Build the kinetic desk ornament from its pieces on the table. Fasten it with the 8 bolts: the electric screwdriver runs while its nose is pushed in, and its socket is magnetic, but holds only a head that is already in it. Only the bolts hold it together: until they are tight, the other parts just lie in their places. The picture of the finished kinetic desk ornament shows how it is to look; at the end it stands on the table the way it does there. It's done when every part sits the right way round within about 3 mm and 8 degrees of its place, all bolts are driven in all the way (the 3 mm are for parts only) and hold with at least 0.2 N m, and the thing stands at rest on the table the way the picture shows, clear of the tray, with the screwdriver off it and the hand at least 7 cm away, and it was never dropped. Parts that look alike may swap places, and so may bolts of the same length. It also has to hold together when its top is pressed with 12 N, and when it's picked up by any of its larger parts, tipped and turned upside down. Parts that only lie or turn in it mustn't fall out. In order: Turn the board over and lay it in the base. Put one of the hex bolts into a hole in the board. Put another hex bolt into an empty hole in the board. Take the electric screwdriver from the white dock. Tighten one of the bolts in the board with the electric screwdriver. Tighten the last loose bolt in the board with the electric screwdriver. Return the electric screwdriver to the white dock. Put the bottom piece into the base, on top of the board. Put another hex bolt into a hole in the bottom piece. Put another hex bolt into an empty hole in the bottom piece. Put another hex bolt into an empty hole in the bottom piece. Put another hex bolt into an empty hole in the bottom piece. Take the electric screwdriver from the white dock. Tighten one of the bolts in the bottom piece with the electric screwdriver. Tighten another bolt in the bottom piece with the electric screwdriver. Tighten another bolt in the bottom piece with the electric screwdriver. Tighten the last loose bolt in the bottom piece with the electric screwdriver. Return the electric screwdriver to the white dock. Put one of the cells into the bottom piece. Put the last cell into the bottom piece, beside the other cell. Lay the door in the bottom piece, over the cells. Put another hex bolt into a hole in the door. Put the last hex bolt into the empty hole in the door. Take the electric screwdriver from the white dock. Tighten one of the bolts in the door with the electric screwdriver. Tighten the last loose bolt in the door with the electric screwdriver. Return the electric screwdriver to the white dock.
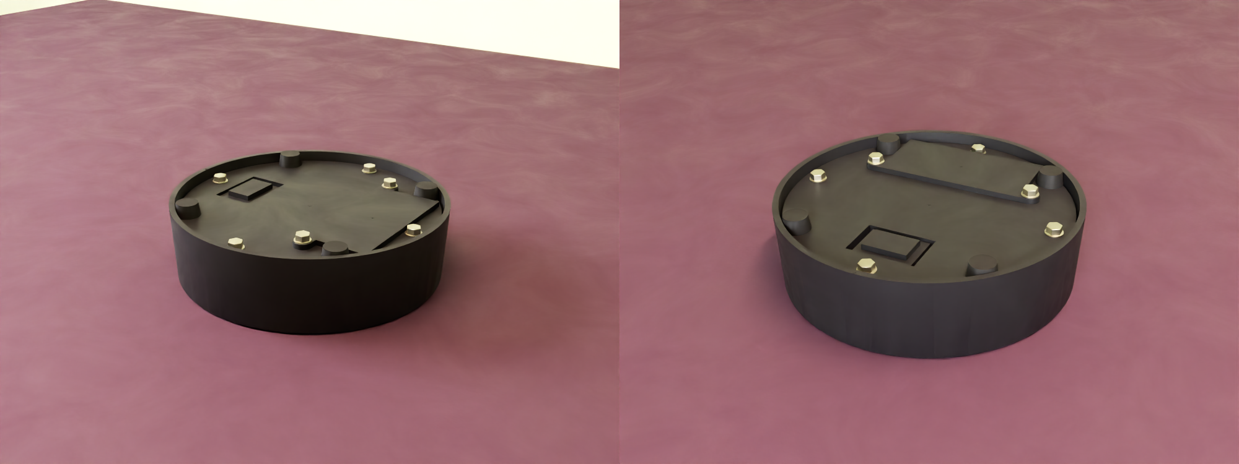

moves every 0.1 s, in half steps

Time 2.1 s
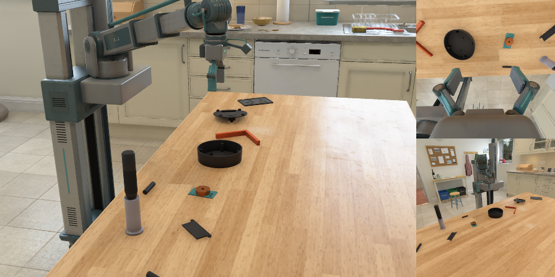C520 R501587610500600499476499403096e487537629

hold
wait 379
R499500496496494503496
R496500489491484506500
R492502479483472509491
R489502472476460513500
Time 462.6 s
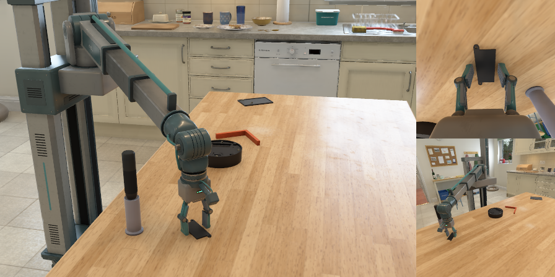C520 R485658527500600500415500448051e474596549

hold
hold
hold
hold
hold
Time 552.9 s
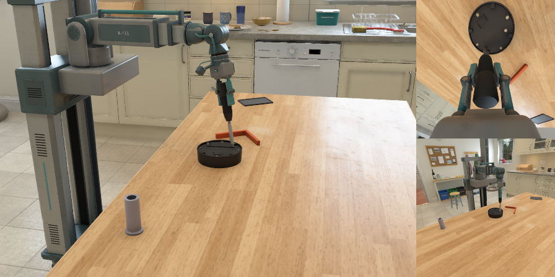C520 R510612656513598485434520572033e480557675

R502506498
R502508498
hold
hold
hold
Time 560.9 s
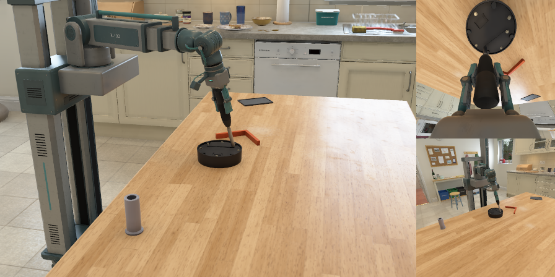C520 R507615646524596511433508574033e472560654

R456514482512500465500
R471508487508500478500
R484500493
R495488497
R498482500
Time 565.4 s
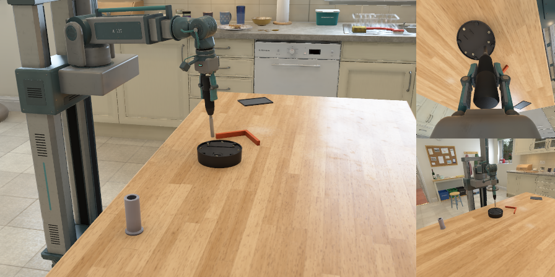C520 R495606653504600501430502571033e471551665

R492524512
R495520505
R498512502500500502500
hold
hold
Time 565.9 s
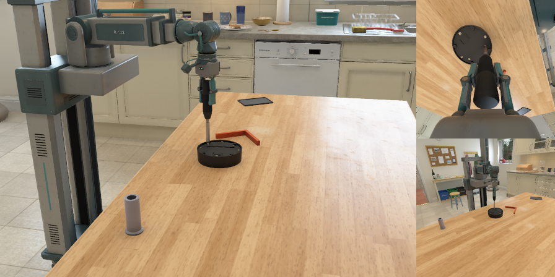C520 R494609654499600499430500571033e473554667

hold
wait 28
R498502500
R498506500
R498510498
R498510498
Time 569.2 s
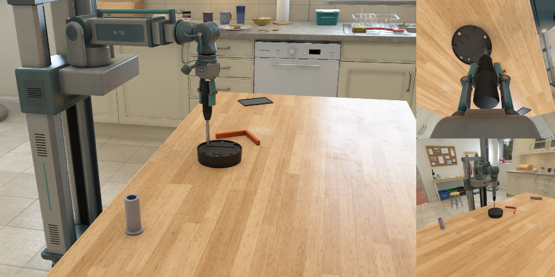C520 R494611654499600499430500571033e473555667

R500508498
R500508500
R500506500
R498508500
hold
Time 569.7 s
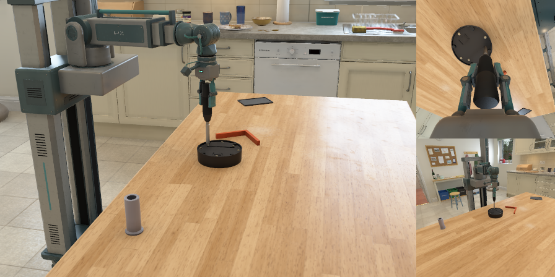C520 R494612654499600499430500571033e472556667

hold
hold
hold
hold
hold
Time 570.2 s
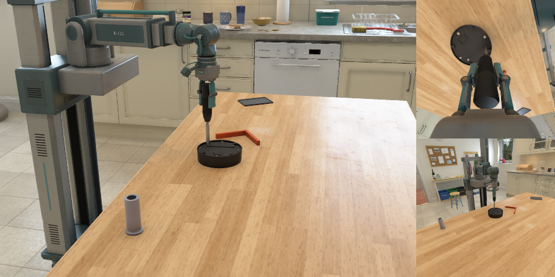C520 R494612654499600499430500571033e472556666

hold
R500500500
R498488500
R498480500
hold
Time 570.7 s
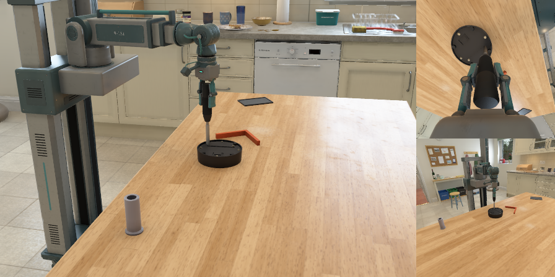C520 R494611654499600499430500571033e472556667

R498482500
hold
hold
hold
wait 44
R500502500
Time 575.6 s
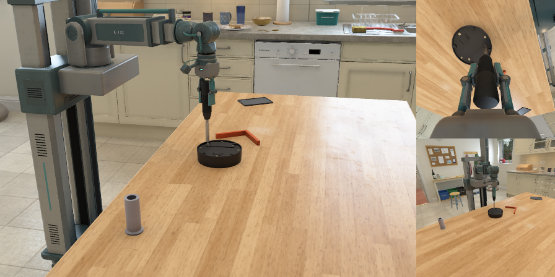C520 R494610654499600499430500571033e472554667

R500506500
R500508498
R500508498
R500508500
R500508500
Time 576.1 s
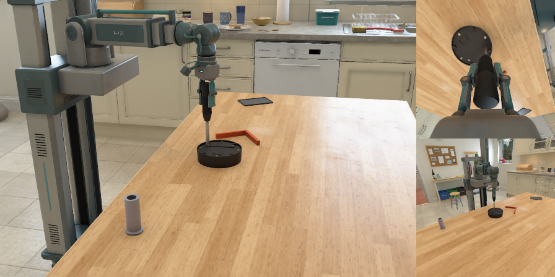C520 R494611654499600499430500571033e472555666

R500508502
R500506500
hold
R500502500
hold
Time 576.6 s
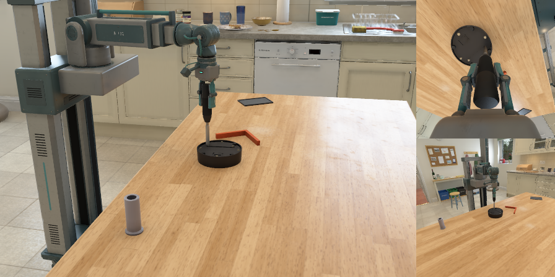C520 R494612654499600499430500571033e472556666

hold
hold
hold
hold
R500504498
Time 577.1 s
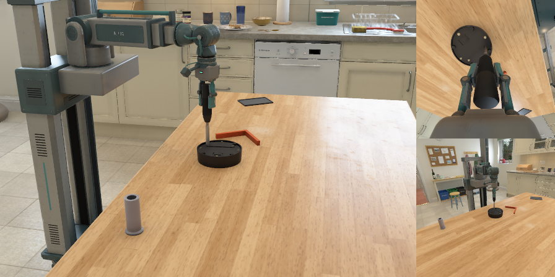C520 R494612654499600499430500571033e472556666

R500506498
R499510496
R500512498
R499512496
R499512496502500502500
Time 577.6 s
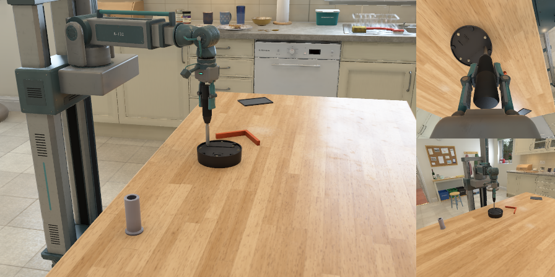C520 R494613654499600500430500571033e472557666

R501512494
R501514496
hold
R500514498
R500514498
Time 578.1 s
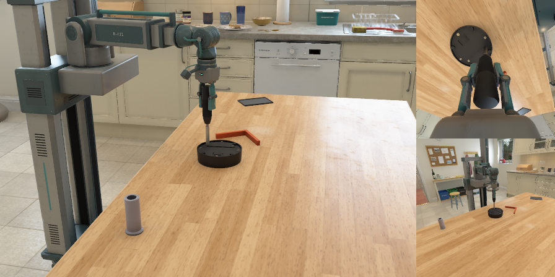C520 R494613653499600501430499571033e473557665

R500516498
hold
R502516498
R502518498
hold
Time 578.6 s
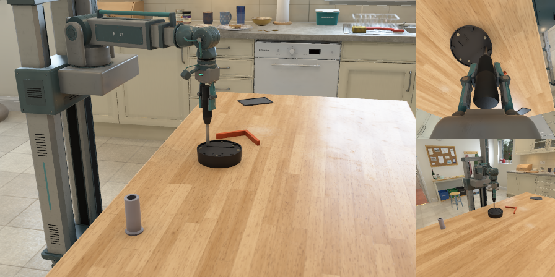C520 R494614653499600501430498571033e473558665

R500518498
R500520498
hold
R502520498
hold
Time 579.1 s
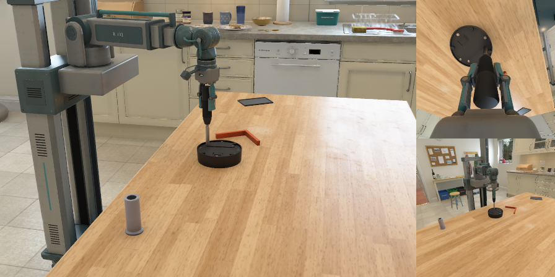C520 R494614653499600501430498571033e473558665

hold
hold
hold
hold
hold
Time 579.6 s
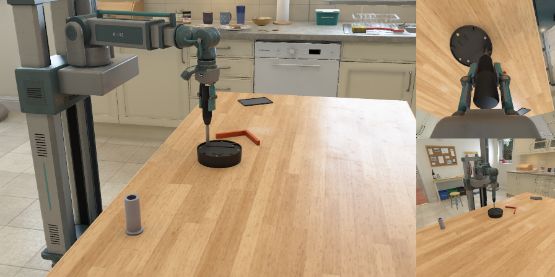C520 R494614653499600501429498571033e473558665

hold
hold
hold
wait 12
R501516496502500500500
R499510486510500500500
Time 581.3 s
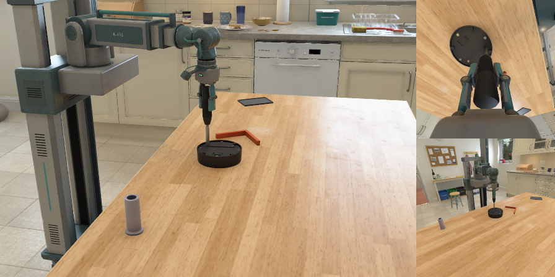C520 R494614653499600502430498571033e473558664

R499504472520500498500
R498504456532500498500
R498506445542500498500
R499510439548500497500
R499514437548500497500
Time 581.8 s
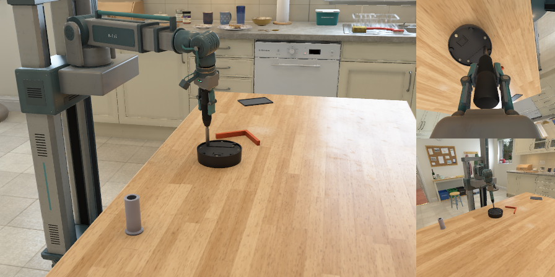C520 R493614644500597525430483569033e473559648

R497516442546500496500
R497514452538500497500
R498508468526500497500
R499500484
R499488494
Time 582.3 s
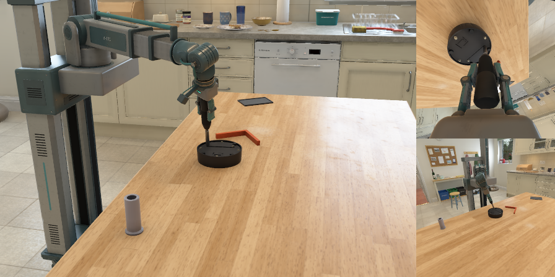C520 R493616637502590544429470564033e474564629

R498478498
hold
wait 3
R500498500
hold
hold
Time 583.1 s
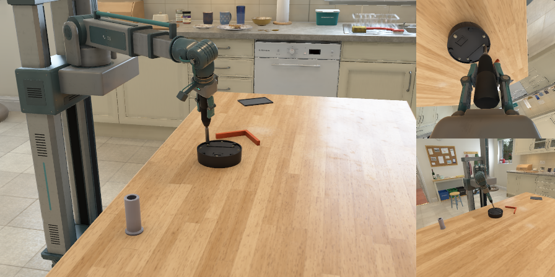C520 R493613637502590544429470564033e473562629

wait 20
R500490498
R499470496
R496444487498500500500
R487418462496500501500
R474402436492500501500
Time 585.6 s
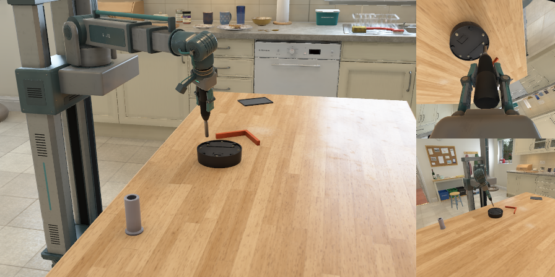C520 R492605634502590543429471564033e473557628

R458404406490500502500
R447416386488502502500
R439436369486502501500
R438454361484502501500
R437468355482502501500
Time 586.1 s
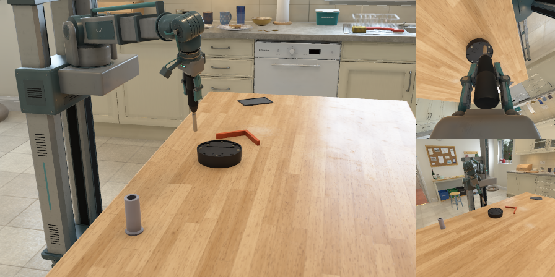C520 R482592612502593536430476567033e466543613

R435476353482502503500
R434484351482502503500
R434488349482502503500
R435494347482502501500
R435498347482502501500
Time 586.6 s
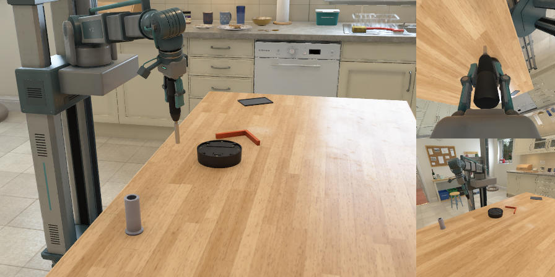C520 R470589584501597525431483571033e457538593

R434502349480502502500
R432504350480502504500
R434502349480502504500
R434500349482502503500
R434498349482502501500
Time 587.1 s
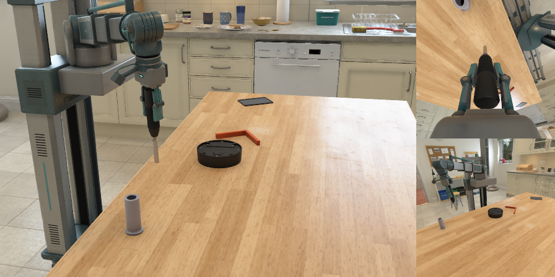C520 R457590555500599513433490573033e448537573

R435502353482502501500
R438510361482502501500
R447520376484502501500
R462534405
R474538438492500501500
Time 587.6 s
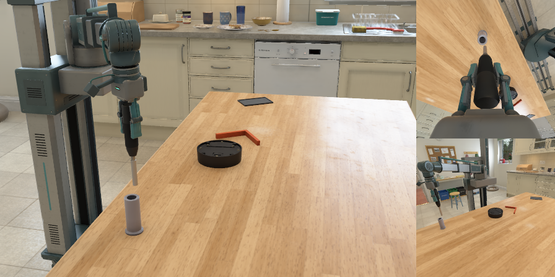C520 R447593532500600504434497575033e439539554

R488530468
hold
hold
hold
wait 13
R498502500
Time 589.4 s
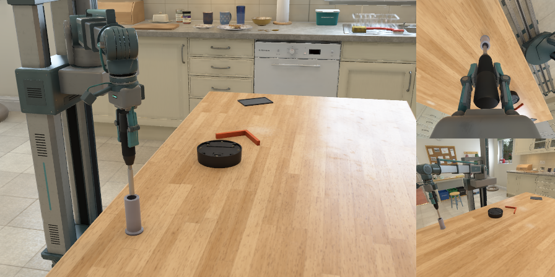C520 R446597529499600502433498574033e439542551

R496506501
R496510501
R498514500
R498522500
R500530500
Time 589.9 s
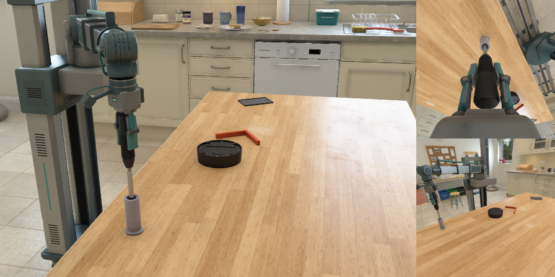C520 R446599529499600502433498574033e438544551

R500540500
R500548500
R502562500
R502572500
R500574500
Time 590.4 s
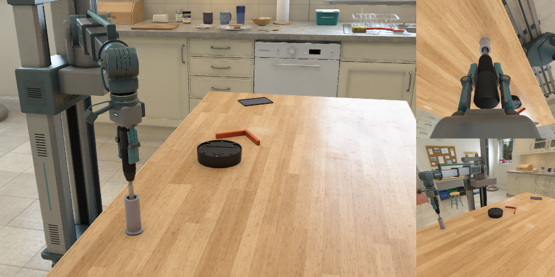C520 R446609529499600502433498574033e438553551

R500570502
R498560500
R498546500
R498532500
R500520500500500500519
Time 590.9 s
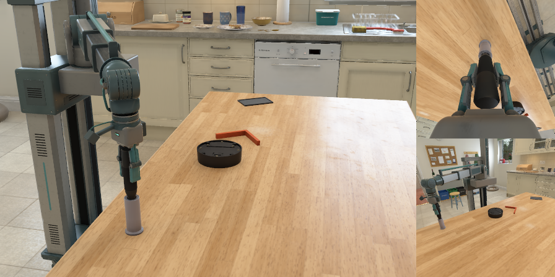C520 R446620529499600502433498574033e438563551

R500512500
hold
R500502500
hold
hold
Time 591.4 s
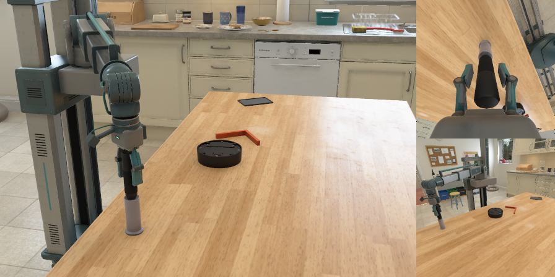C520 R446622529499600502433498574052e438564551

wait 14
R500498500
R500484500
R500466500
R500440502
R500420502
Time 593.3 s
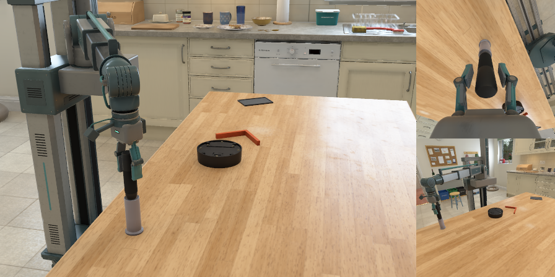C520 R446617529499600502433498574052e438561551

R500408500
R500408500
R500420498
R500436498
R500458498
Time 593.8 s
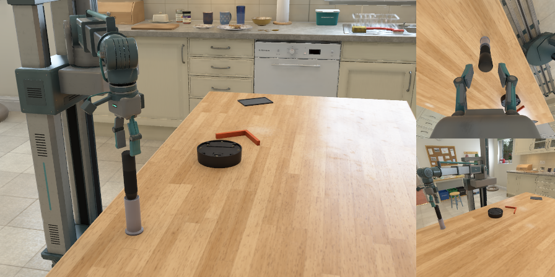C520 R446601529499600502433498574052e438547551

hold
hold
hold
hold
hold
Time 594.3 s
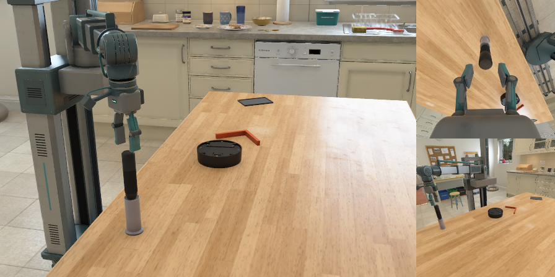C520 R446599529499600502433498574052e438545551

hold
hold
hold
hold
hold
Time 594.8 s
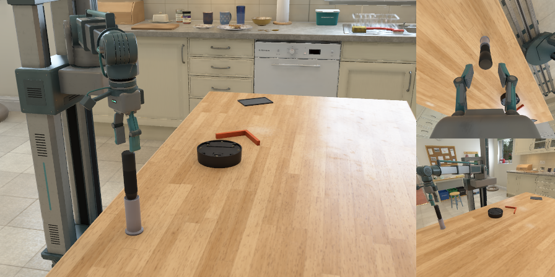C520 R446599529499600502433498574052e438545551

done
